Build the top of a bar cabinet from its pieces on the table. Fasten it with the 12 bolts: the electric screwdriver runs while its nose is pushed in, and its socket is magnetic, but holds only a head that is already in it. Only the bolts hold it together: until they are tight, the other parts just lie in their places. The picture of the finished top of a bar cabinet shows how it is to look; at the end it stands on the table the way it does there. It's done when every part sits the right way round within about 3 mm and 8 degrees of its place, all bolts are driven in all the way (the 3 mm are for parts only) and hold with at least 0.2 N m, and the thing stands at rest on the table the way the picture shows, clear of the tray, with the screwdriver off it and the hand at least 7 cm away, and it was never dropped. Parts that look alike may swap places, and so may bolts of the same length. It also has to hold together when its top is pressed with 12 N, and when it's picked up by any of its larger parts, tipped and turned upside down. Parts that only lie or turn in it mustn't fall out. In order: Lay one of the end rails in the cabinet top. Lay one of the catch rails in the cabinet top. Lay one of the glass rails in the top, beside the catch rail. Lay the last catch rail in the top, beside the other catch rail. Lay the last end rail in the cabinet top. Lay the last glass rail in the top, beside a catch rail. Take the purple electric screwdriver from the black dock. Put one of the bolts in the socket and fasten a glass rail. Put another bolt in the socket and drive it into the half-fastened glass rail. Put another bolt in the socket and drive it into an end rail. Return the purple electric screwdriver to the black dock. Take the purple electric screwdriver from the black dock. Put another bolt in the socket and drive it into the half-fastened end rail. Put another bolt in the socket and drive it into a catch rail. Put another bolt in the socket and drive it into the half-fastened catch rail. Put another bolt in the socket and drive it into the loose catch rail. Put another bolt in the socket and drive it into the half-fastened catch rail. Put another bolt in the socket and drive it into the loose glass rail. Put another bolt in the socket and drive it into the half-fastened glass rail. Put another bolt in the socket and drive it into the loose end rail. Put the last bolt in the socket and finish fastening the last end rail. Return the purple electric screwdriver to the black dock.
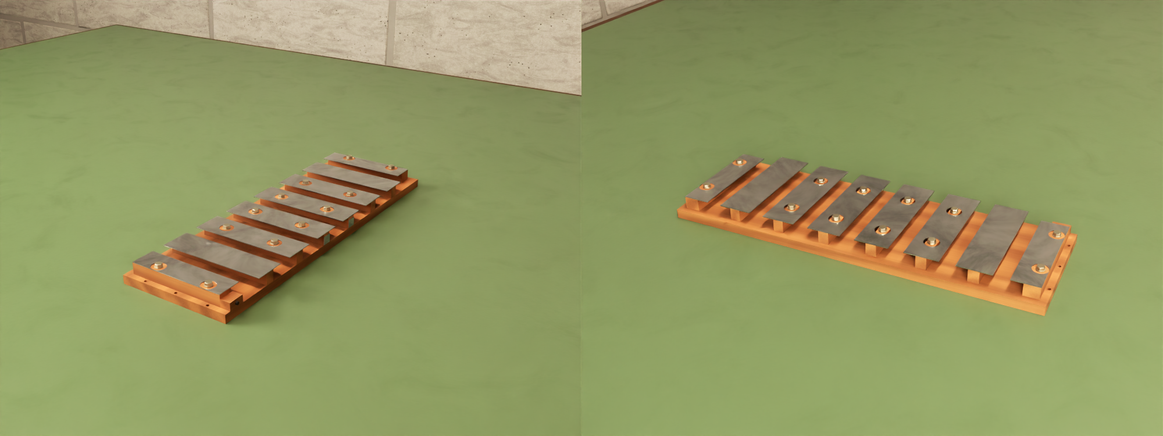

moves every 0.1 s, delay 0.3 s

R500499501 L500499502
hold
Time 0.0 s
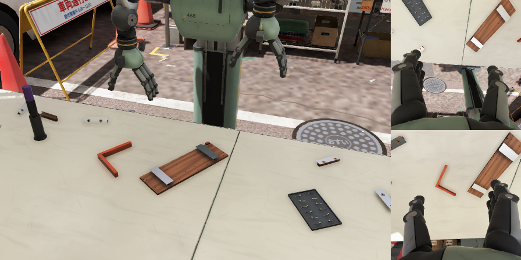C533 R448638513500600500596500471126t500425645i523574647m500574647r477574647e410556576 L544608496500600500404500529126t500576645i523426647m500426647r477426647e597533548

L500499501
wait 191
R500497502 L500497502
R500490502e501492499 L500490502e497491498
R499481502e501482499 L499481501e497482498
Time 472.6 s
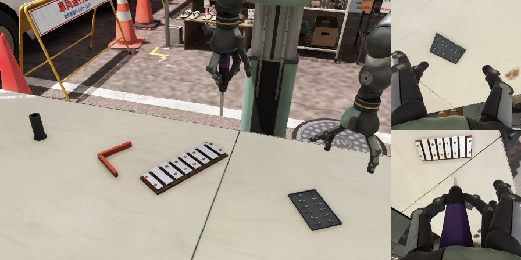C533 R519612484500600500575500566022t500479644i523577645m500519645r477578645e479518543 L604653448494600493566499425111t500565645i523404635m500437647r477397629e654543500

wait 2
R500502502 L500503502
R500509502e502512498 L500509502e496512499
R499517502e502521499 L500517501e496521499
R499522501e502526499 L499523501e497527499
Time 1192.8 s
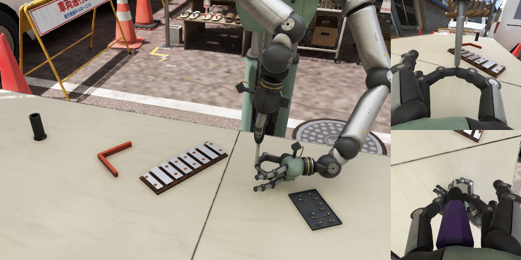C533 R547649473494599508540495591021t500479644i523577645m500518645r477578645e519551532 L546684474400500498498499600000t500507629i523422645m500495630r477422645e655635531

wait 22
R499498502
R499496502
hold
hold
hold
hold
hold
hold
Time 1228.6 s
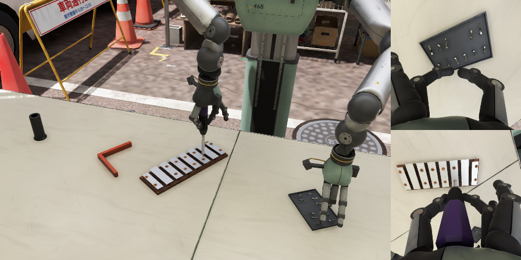C533 R506660500495599509575498566021t500479644i523577645m500518645r477578645e471551545 L596690445493600499519502598006t500512629i523397629m500489631r477397629e643594501

hold
hold
hold
hold
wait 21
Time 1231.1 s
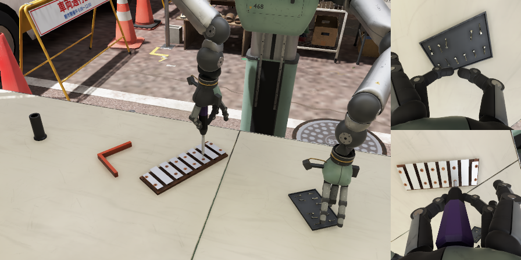C533 R506660500495599509575498566021t500479644i523577645m500518645r477578645e471551545 L596690445493600499519502598006t500512629i523397629m500489631r477397629e643594501

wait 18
R500499501
R501500500
R501501499
R501501500
R500501502
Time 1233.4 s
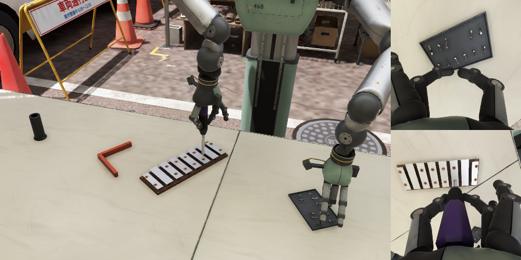C533 R506660500495599509575498566021t500479644i523577645m500518645r477578645e471551545 L596690445493600499519502598006t500512629i523397629m500489631r477397629e643594501

R500500502
R500500502
R500501501
R500501501
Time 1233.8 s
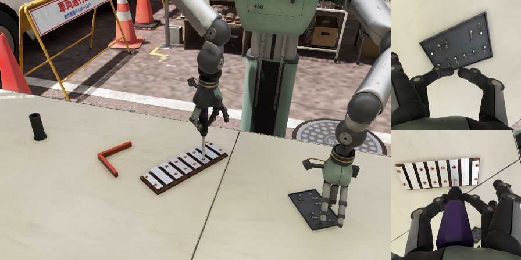C533 R507661500495599509575498566021t500479644i523577645m500518645r477578645e471552545 L596690445493600499519502598006t500512629i523397629m500489631r477397629e643594501

R500500501
R500501501
R500502501
R500502501
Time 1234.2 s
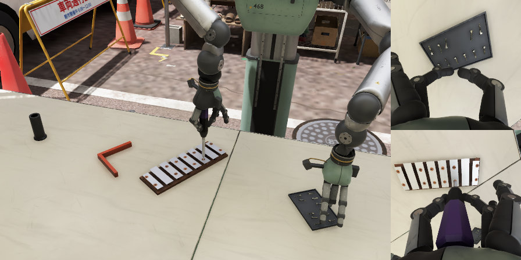C533 R507662500495599509575497566021t500479644i523577645m500518645r477578645e471553544 L596690445493600499519502598006t500512629i523397629m500489631r477397629e643594501

R500502501
R500502501
R499503502
R500498502
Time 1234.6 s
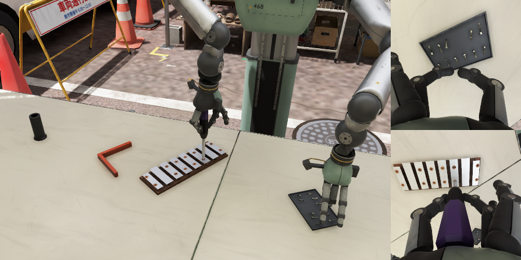C533 R507664499495599509575498566021t500479644i523577645m500518645r477578645e472554544 L596690445493600499519502598006t500512629i523397629m500489631r477397629e643594501

hold
hold
hold
hold
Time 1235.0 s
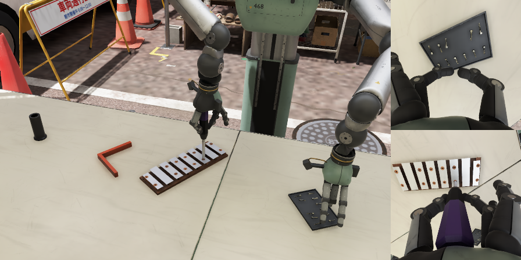C533 R507664500495599509575498566021t500479644i523577645m500518645r477578645e472554544 L596690445493600499519502598006t500512629i523397629m500489631r477397629e643594501

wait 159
R500499501
R499501501
R499503502
R499505502
hold
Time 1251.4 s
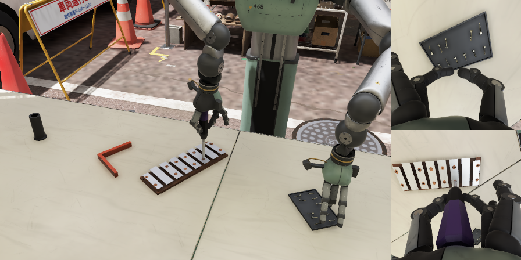C533 R507664499495599509575498566021t500479644i523577645m500518645r477578645e472554544 L596690445493600499519502598006t500512629i523397629m500489631r477397629e643594501

R500503502
R500503503
R499504503
hold
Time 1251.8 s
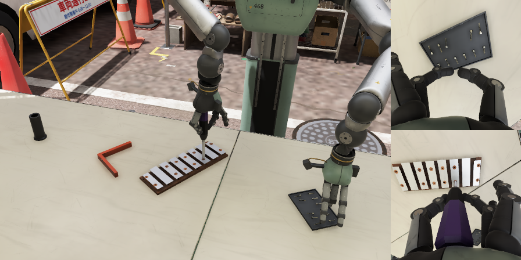C533 R507665499495599509575498566021t500479644i523577645m500518645r477578645e472555544 L596690445493600499519502598006t500512629i523397629m500489631r477397629e643594501

hold
R500504502
hold
hold
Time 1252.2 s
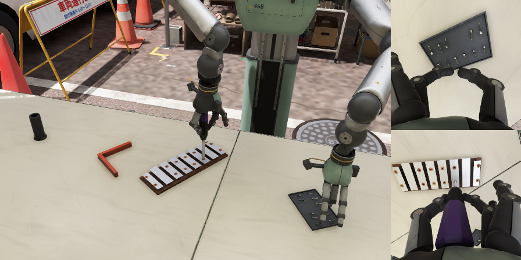C533 R506665500495599509575498566021t500479644i523577645m500518645r477578645e471555544 L596690445493600499519502598006t500512629i523397629m500489631r477397629e643594501

hold
R499504502
hold
hold
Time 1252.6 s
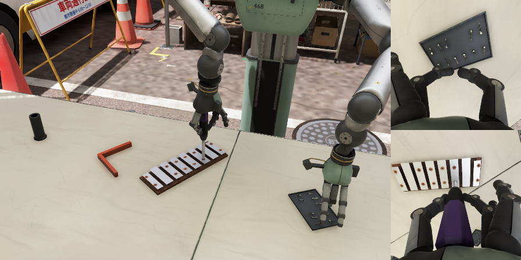C533 R507666500495599509575498566021t500479644i523577645m500518645r477578645e472555544 L596690445493600499519502598006t500512629i523397629m500489631r477397629e643594501

R500504503
hold
hold
R499504502
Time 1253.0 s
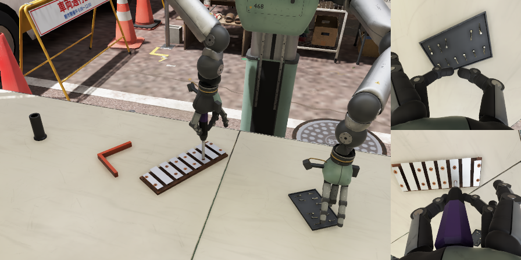C533 R507666499495599509575498566021t500479644i523577645m500518645r477578645e472555544 L596690445493600499519502598006t500512629i523397629m500489631r477397629e643594501

hold
hold
R500505503
hold
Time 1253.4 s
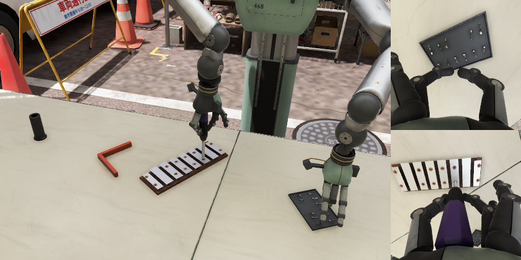C533 R506666499495599509575498566021t500479644i523577645m500518645r477578645e472555544 L596690445493600499519502598006t500512629i523397629m500489631r477397629e643594501

hold
hold
hold
hold
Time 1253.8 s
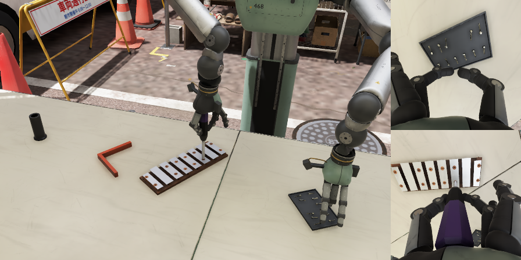C533 R507666500495599509575498566021t500479644i523577645m500518645r477578645e472555544 L596690445493600499519502598006t500512629i523397629m500489631r477397629e643594501

hold
hold
hold
hold
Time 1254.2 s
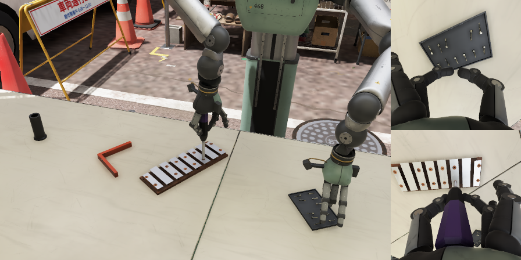C533 R507666500495599509575498566021t500479644i523577645m500518645r477578645e472555544 L596690445493600499519502598006t500512629i523397629m500489631r477397629e643594501

Re481560506
hold
R494505505501501501500
R497504503
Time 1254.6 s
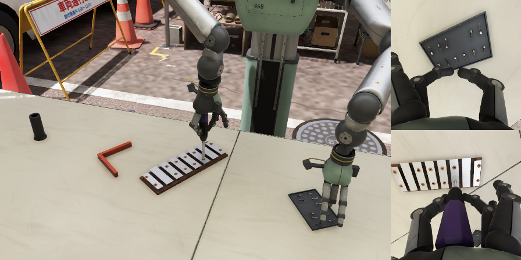C533 R508666499495600508575498566021t500479644i523577645m500518645r477578645e469561544 L596690445493600499519502598006t500512629i523397629m500489631r477397629e643594501

hold
hold
R499504502
R499505502
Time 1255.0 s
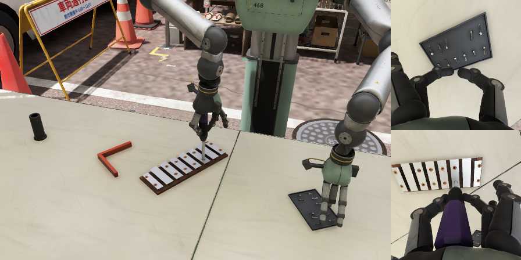C533 R506666500494599509575498566021t500479644i523577645m500518645r477578645e467570545 L596690445493600499519502598006t500512629i523397629m500489631r477397629e642594501

hold
hold
hold
hold
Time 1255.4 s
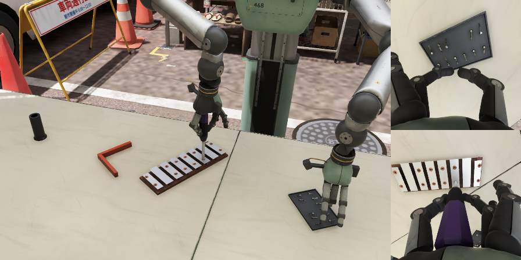C533 R507667499494599509575498566021t500479644i523577645m500518645r477578645e467570545 L596690445493600499519502598006t500512629i523397629m500489631r477397629e642594501

hold
R499504503
hold
hold
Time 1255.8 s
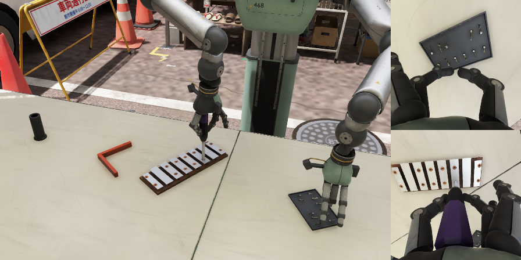C533 R507667499494599509575498566021t500479644i523577645m500518645r477578645e467570545 L596690445493600499519502598006t500512629i523397629m500489631r477397629e642594501

R500505502 L500502501
L500506502
L500511503
R499504503 L501515502500499500500
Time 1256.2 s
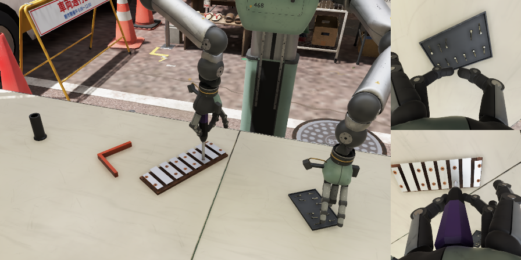C533 R507667500494599509575499566021t500479644i523577645m500518645r477578645e467570545 L596690445493600499519502598006t500512629i523397629m500489631r477397629e642594501

L501516501
L501514500
L500510500499500500500
R499504502 L499505501
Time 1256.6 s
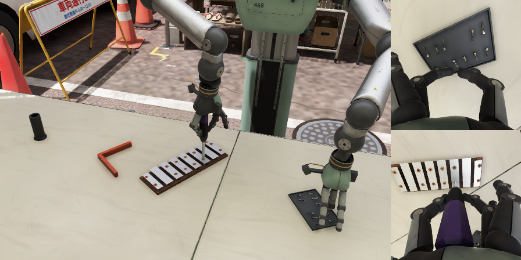C533 R507667500494599509575499566021t500479644i523577645m500518645r477578645e467570545 L596696446493600499518502598006t500512629i523397629m500489631r477397629e641596501

L499504502
R500504503 L500504502
L500504501
L500502501
